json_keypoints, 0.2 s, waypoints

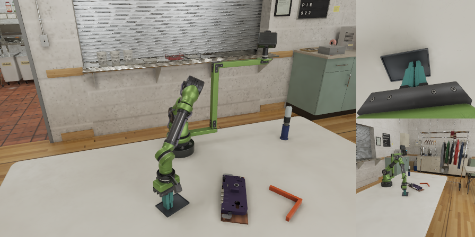R 405 -171 15, 3 1 -100, 40 -91 1, 6. Camera 1160 -344 725, -88 26 -40, 29 96 -2
{"arm": {"points": [401.6, -172.0, 135.4, 400.2, -159.3, 15.4, 410.7, -183.1, 15.6]}}

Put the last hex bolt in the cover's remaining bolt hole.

{"arm": {"points": [401.5, -171.8, 134.5, 400.5, -160.0, 14.4, 410.3, -182.2, 14.6]}}
